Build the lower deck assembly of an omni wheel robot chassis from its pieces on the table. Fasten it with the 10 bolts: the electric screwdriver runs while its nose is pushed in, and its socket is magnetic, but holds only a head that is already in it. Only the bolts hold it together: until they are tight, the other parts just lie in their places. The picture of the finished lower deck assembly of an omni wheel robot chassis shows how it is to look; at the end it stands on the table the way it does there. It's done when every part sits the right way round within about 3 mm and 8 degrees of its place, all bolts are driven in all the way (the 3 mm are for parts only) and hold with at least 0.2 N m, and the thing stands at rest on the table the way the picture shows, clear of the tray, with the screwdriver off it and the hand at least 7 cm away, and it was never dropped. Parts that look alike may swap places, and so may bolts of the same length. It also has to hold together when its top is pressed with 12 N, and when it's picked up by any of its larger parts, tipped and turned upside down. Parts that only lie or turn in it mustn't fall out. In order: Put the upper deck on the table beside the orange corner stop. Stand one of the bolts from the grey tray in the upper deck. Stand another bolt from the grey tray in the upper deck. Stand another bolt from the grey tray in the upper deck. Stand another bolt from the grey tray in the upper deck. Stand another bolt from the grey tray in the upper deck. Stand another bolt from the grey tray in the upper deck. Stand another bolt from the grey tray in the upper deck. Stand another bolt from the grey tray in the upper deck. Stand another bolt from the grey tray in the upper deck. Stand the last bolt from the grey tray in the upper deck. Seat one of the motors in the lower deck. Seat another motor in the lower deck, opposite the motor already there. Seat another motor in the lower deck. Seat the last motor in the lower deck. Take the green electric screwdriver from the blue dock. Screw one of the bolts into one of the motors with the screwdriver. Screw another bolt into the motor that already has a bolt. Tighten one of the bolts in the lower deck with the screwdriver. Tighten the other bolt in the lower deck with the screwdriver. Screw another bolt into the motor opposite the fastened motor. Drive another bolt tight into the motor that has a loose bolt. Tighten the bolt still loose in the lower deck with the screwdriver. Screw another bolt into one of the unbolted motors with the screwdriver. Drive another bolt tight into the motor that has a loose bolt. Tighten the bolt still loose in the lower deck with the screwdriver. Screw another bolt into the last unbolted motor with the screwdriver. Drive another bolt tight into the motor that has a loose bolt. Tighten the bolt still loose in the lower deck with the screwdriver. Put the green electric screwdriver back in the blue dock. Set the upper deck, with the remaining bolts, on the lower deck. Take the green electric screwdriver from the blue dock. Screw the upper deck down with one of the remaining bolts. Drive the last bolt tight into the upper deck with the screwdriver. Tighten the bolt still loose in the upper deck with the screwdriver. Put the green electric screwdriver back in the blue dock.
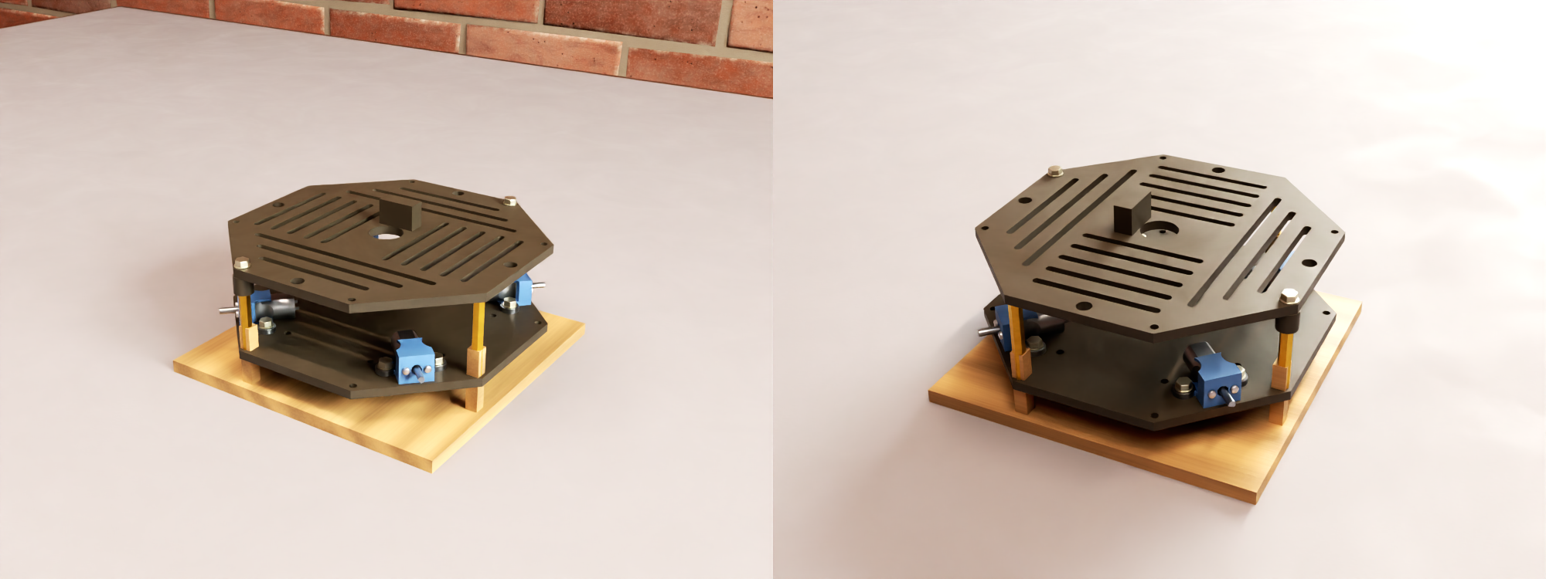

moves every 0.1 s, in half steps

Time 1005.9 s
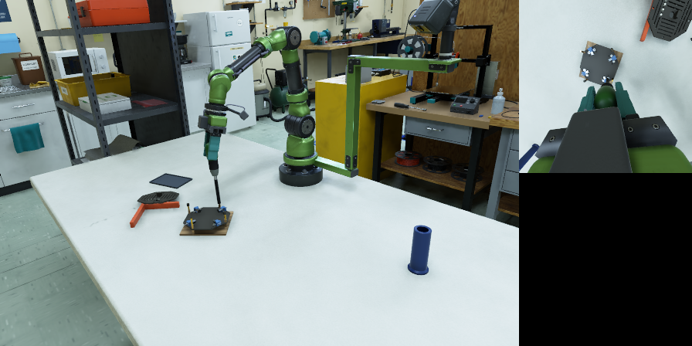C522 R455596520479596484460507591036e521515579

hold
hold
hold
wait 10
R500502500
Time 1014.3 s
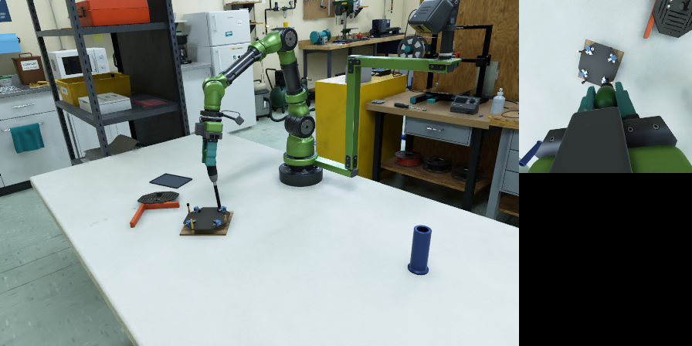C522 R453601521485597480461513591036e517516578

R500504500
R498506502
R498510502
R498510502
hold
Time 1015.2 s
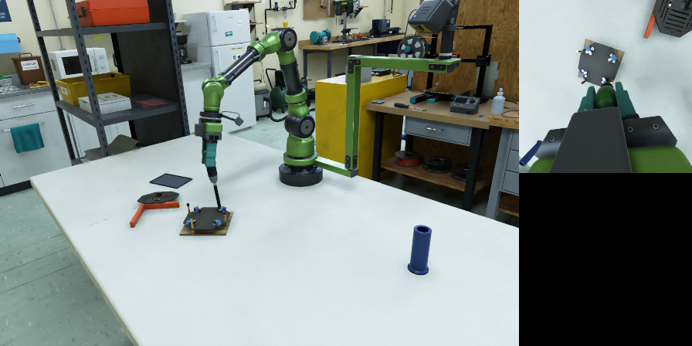C522 R453602521485597480461513591036e517516578

hold
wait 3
R500504500
R500500502
R502496502
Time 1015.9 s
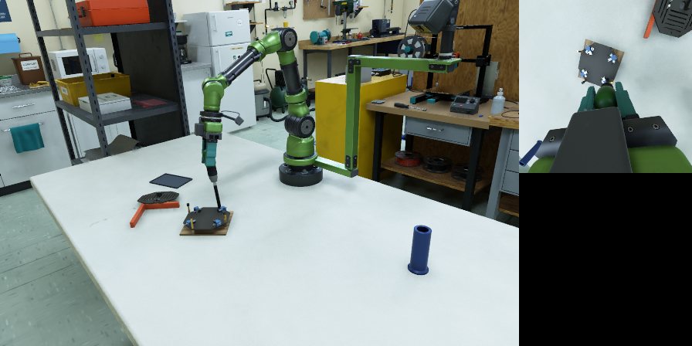C522 R453601521485597480461513591036e517516578

hold
hold
hold
hold
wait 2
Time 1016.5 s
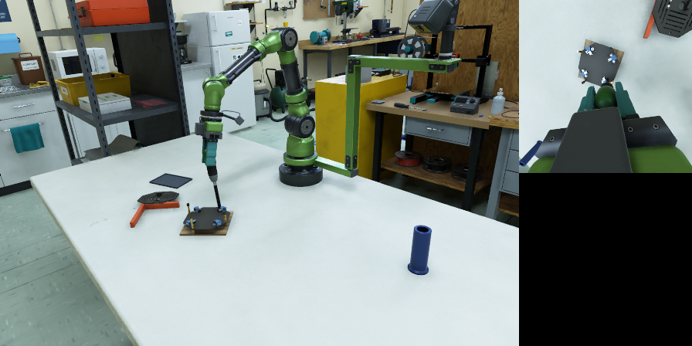C522 R453601521484597480461513591036e518516578

hold
hold
hold
R498502498502500498500
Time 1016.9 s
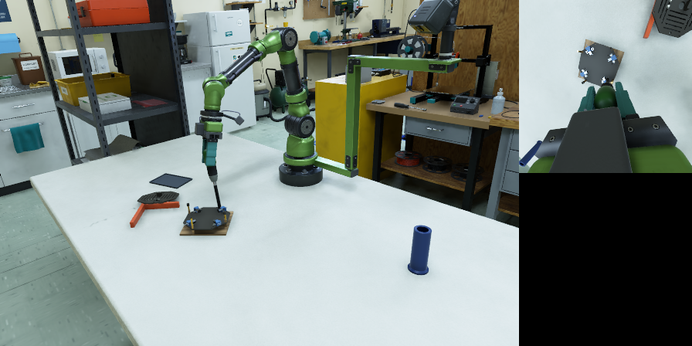C522 R453601521485597480461513591036e518516578

R493502491507500495500
R490502488509500491500
R487502494503500490500
R479504503496500485500
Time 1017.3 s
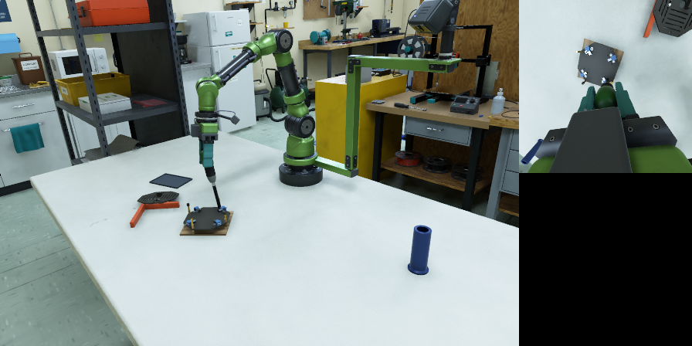C522 R451601520490598484462511592036e513517575

R470508512491500477500
R464510515490500472500
R460514513490500470500
R464512509491500475500
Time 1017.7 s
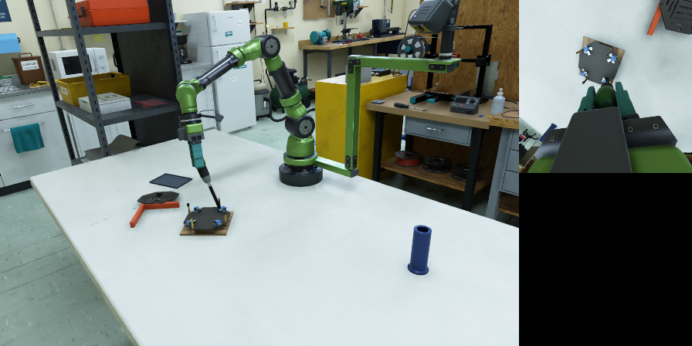C522 R445603522507597477464524590036e501521573

R479504507494500485500
R494494501496500497500
R506486497501500506500
R511484495503500510500
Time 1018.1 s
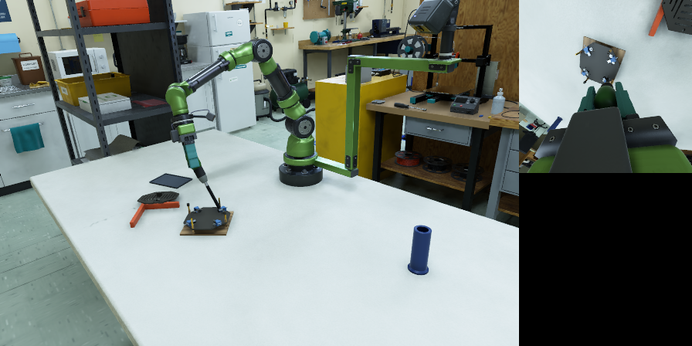C522 R441603523515595474466529589036e498523573

R508490497
hold
hold
R500498500
hold
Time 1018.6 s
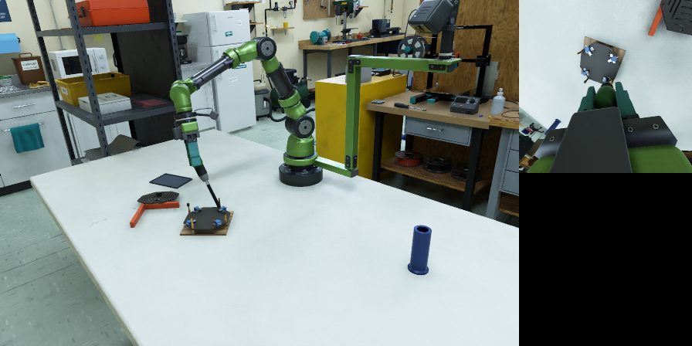C522 R442602523512596475466528590036e500522573

hold
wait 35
R496494501
R487480508502502502500
R469472520501502506500
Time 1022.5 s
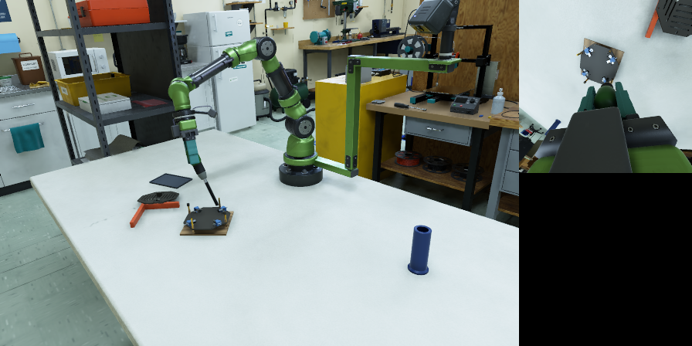C522 R440600524510596475466527590036e500522574

R447474533500504512500
R427482544500506516500
R420484549499508518500
R418484551499508520500
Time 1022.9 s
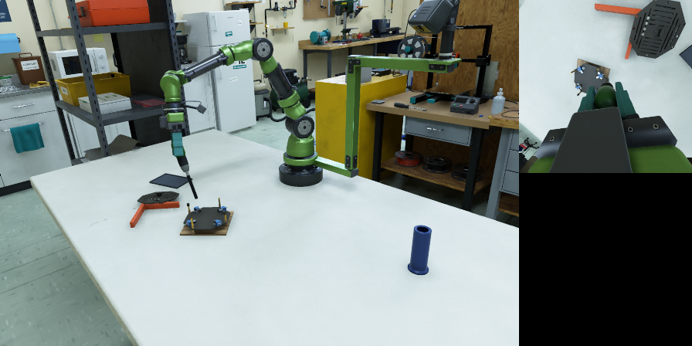C522 R425596534498597475467523592036e497522575

R418484553499508520500
R416486555499508520500
R416488553499508520500
R418490549499506518500
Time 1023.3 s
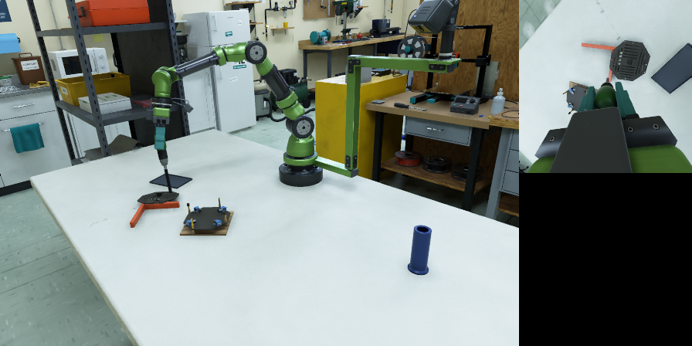C522 R407593546482595476469518593036e493525578

R427494542500506516500
R443502532500504512500
R465516519
R482524512
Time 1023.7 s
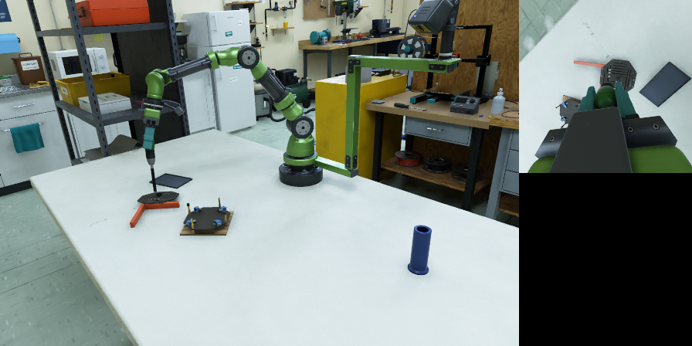C522 R397595552475594476470516594036e487528579

R493514505
hold
hold
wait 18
R500508498
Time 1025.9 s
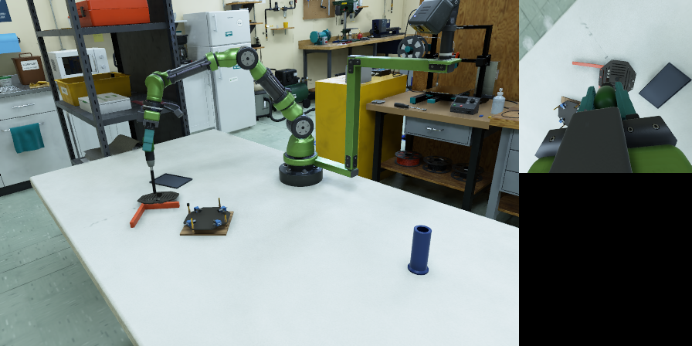C522 R396597552475594476470516594036e486529579

R499522496
R499528496
R498518498
hold
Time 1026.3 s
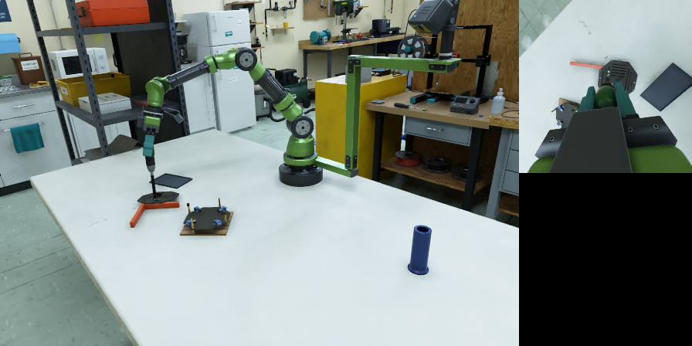C522 R396601551475594476470516594036e485530579

hold
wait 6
R500502500
R500510498
R500516498
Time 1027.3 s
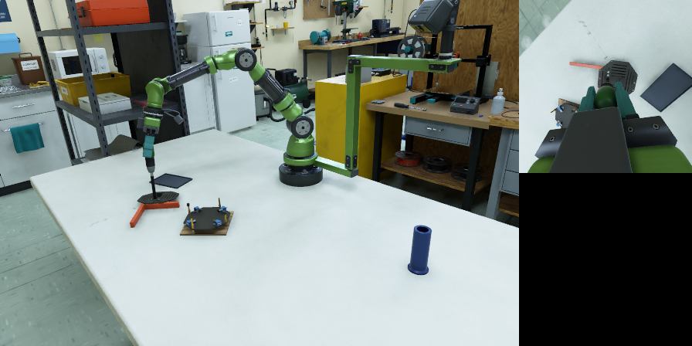C522 R396602551475594476470516594036e484530579

R502512498
R502510498
hold
hold
hold
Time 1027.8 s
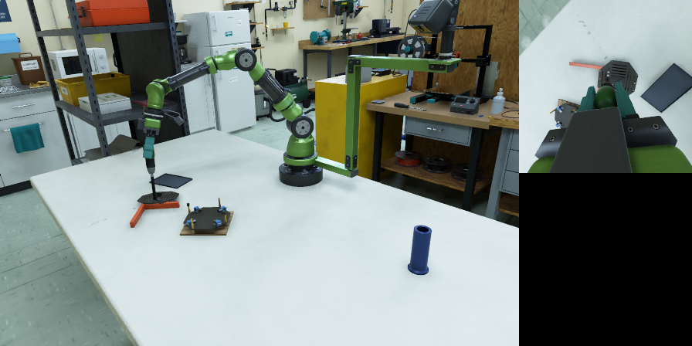C522 R396603551475594476470516594036e484530579

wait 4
R500506498
R500494500
R501474504
R501462506
R499472504
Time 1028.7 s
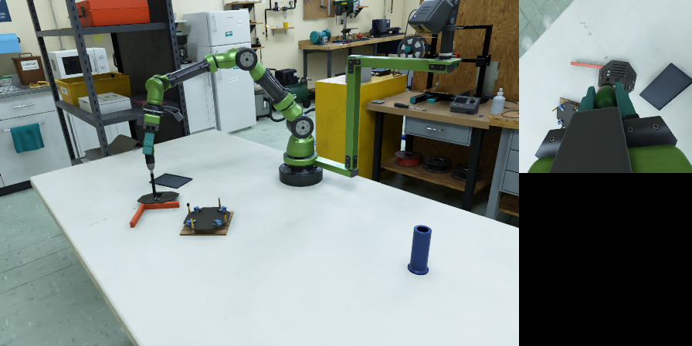C522 R396598552475594476470516594036e485529579

hold
R500498500
hold
hold
hold
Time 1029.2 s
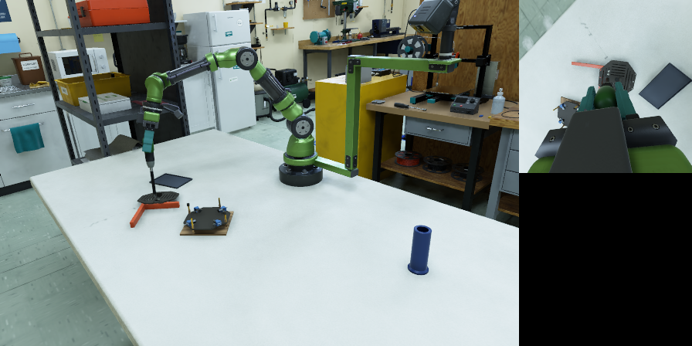C522 R396597552475594476470516594036e485529579

hold
hold
hold
hold
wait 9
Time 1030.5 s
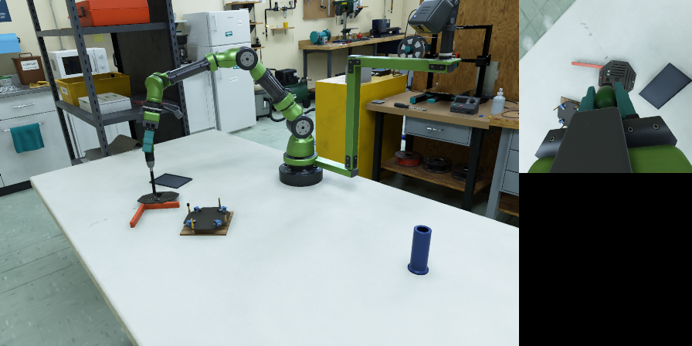C522 R396597552475594476470516594036e485529579

hold
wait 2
R505498495500498500500
R517494478502494500500
R530492460504488501500
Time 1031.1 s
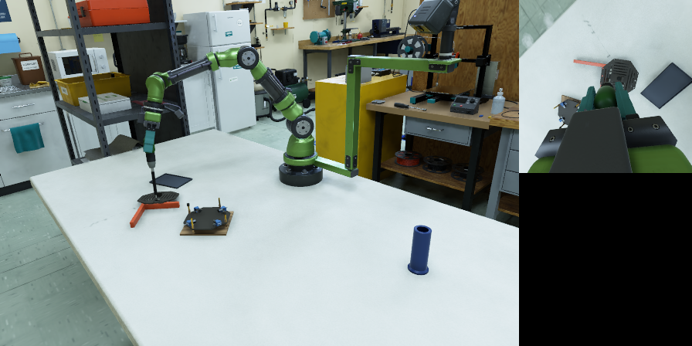C522 R398597549476594476467515593036e486528578

R540490443506480503500
R548488432508474503500
R555486427510470503500
R557488425510468503500
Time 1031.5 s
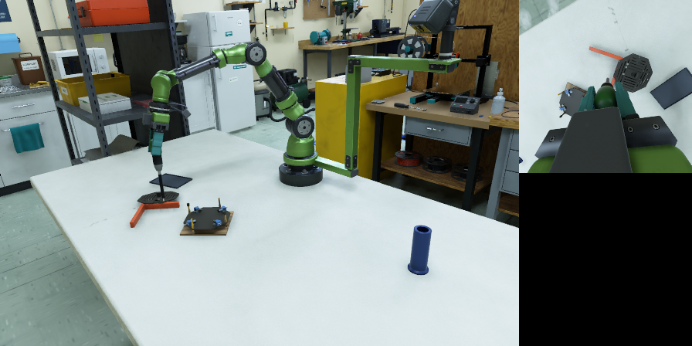C522 R409595534478595478449508586036e492525575

R559488425508466503500
R559488424508466503500
R559488425508468503500
R559488425508468503500
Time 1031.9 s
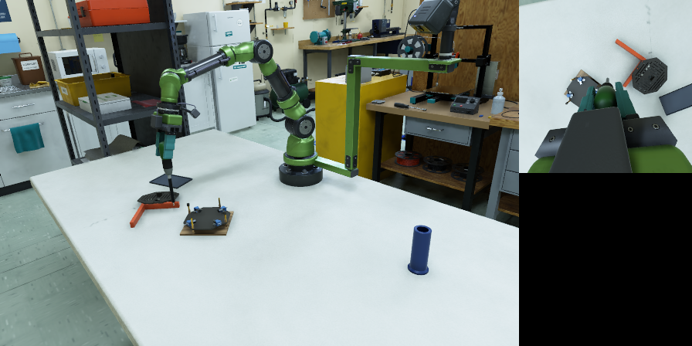C522 R421592518481596479429501571036e497524571

R559488427508466503500
R561488428508466503500
R561490428506468503500
R558494431506470503500
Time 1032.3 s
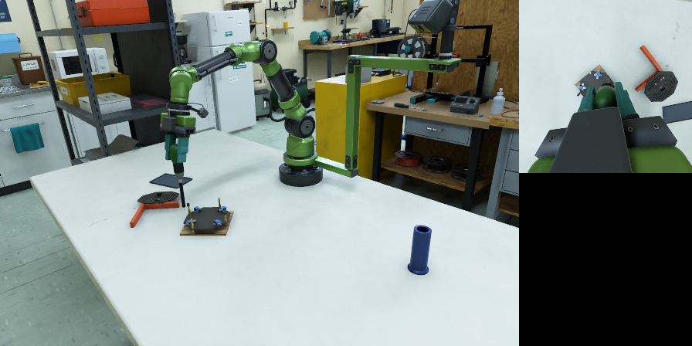C522 R434590502484597480414496551036e500524566

R551498440504476503500
R541504453504482503500
R526514471502492500500
R514518486
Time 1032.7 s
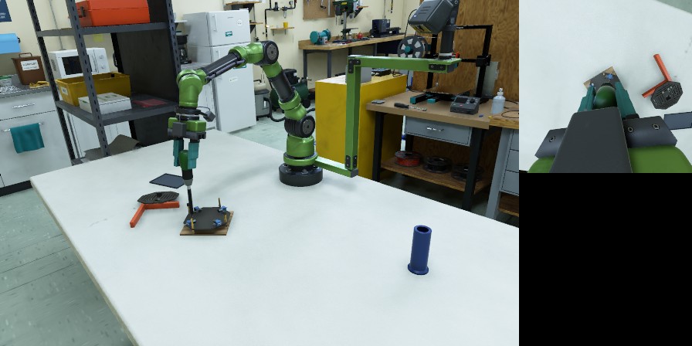C522 R441592493485597481409494542036e501524562

R505512495
hold
hold
hold
hold
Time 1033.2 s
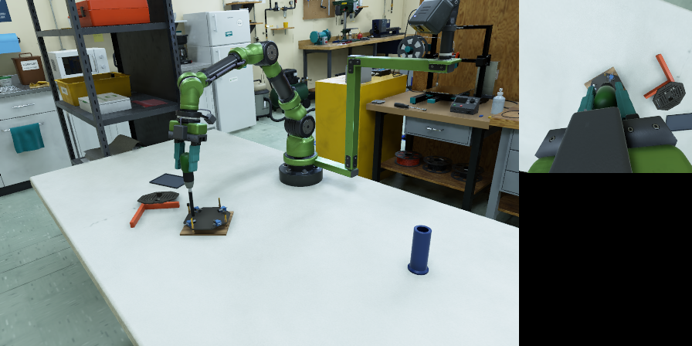C522 R442594493485597480409494542036e501525562

hold
hold
hold
hold
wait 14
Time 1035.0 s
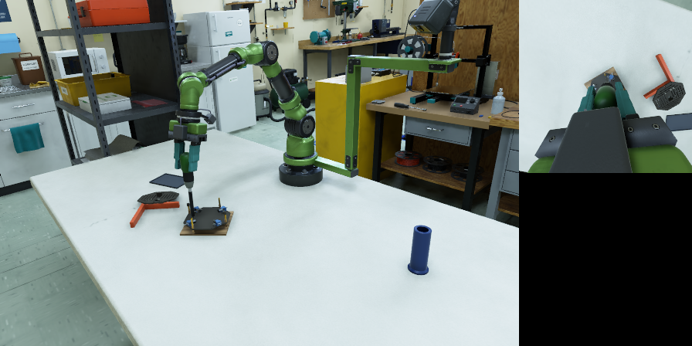C522 R442594493485597480409494542036e501525562

hold
hold
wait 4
R500506500
R498518500
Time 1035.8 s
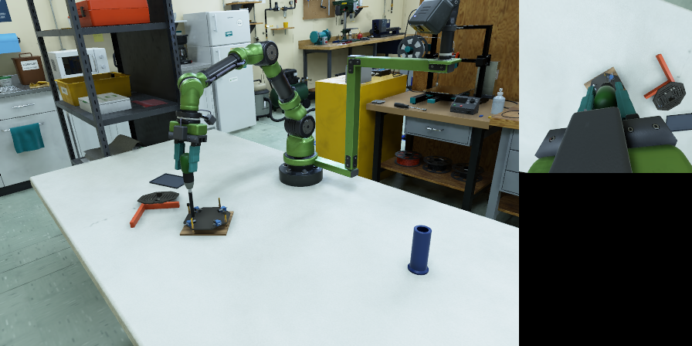C522 R442595493485597480409494542036e501525562

R496526499
R496516499
R498506500
hold
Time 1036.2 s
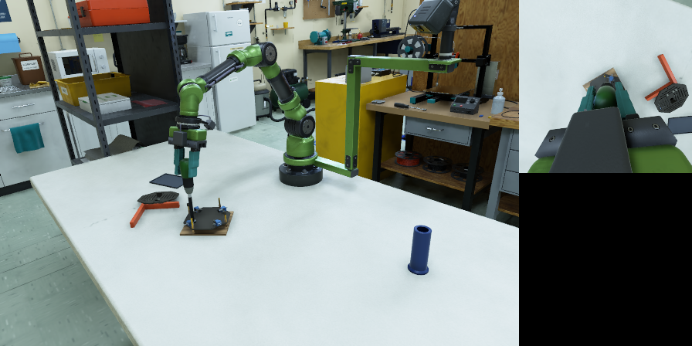C522 R441598493485597480409494542036e499525561

hold
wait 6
R500502500
R500504500
hold
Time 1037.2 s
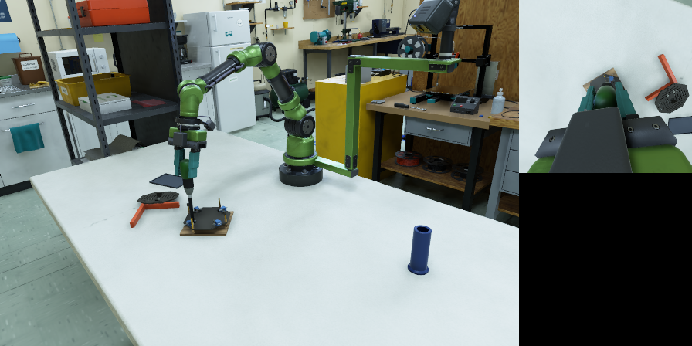C522 R441599493485597480409494542036e499526561

R500500500
hold
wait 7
R500502500
R502508500
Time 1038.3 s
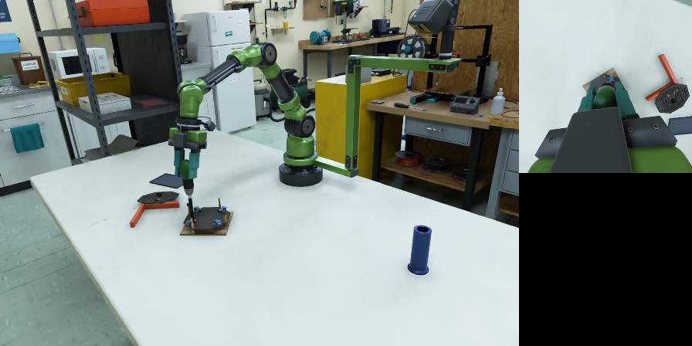C522 R441599492485597480409494542036e499526561

hold
R500502500
hold
hold
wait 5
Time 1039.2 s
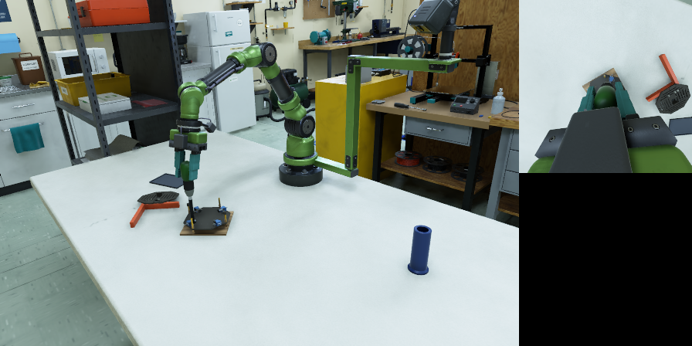C522 R441600493485597480409494542036e499526561

hold
R500504500
R500510500
R500512500
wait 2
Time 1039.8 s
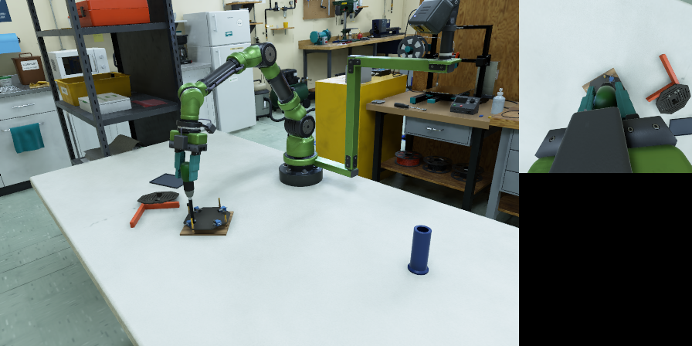C522 R441600492485597481410494542036e499526561

hold
hold
hold
hold
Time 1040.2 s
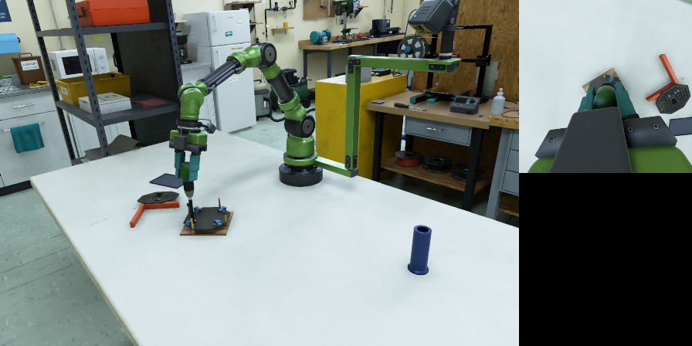C522 R441600493485597481410494542036e499526561

hold
hold
hold
hold
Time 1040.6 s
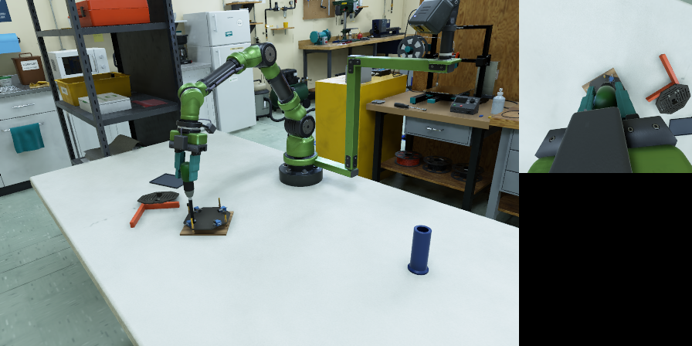C522 R441601493485597481409494542036e499526561

hold
hold
hold
hold
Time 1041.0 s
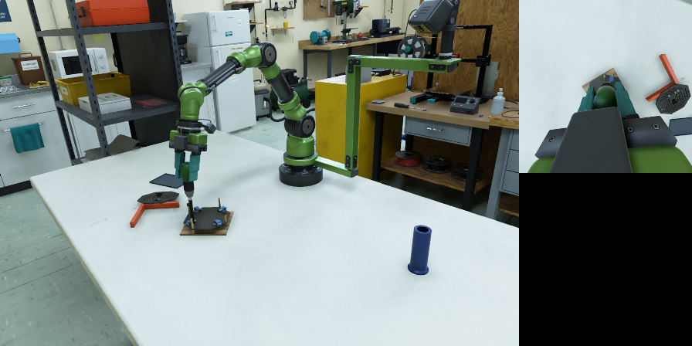C522 R441601493485597481409494542036e499526561

hold
hold
hold
hold
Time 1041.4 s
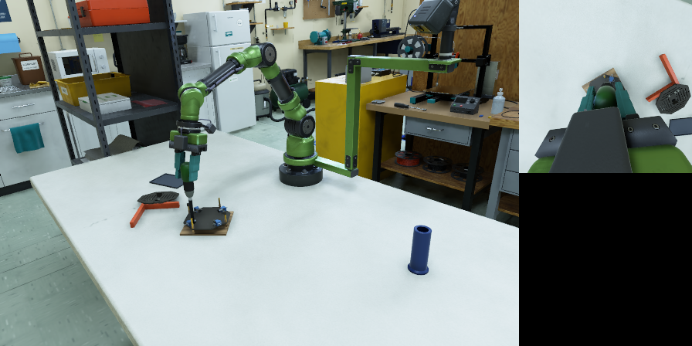C522 R441601493485597481409494542036e499526561

hold
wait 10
R502504500
R502500500
hold
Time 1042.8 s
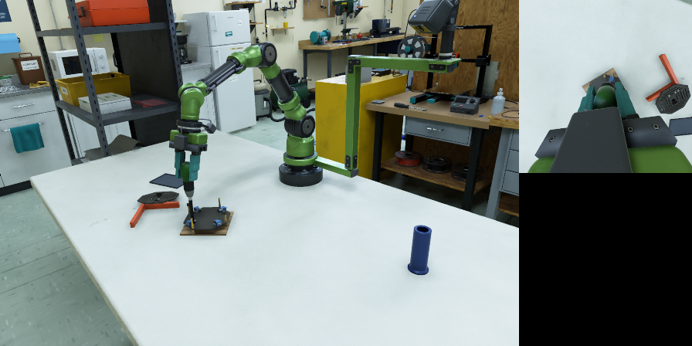C522 R441600493484597480410494542036e499526561

hold
hold
hold
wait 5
R498502502499500496500
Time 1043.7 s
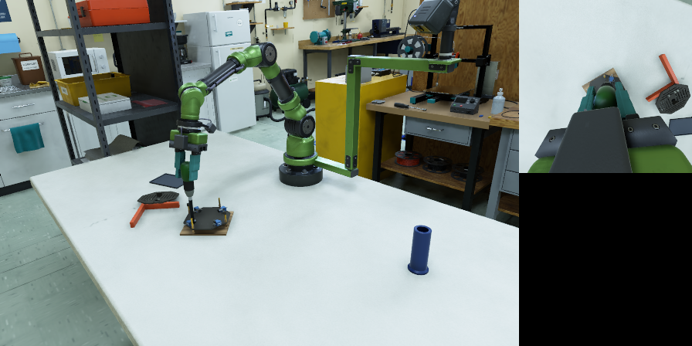C522 R441600493485597480409494542036e499526561

R490502513491500491500
R483500524484500486500
R478500527482500483500
R479500523484500484500
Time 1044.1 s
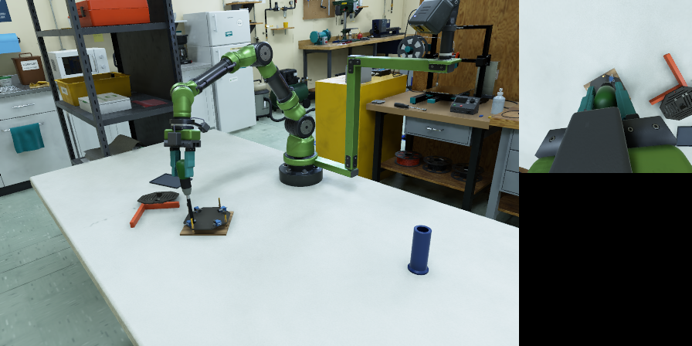C522 R437600497494595469410508542036e496525566

R488500512491500491500
R500498500500500498500
R515498482513500510500
R524500471522500517500
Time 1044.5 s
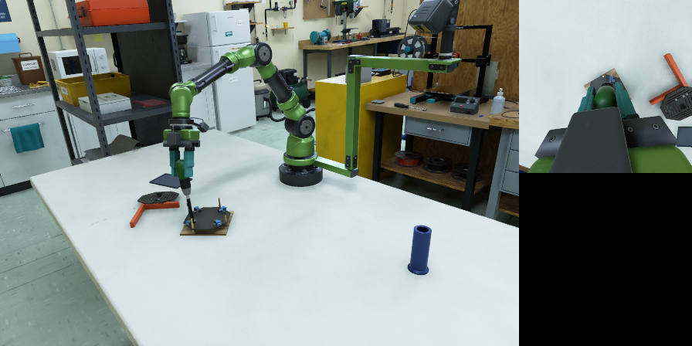C522 R438600496492596473409504542036e496526566

R528500476518500519500
R526502486510500518500
R532504490507500523500
R538504489510500528500
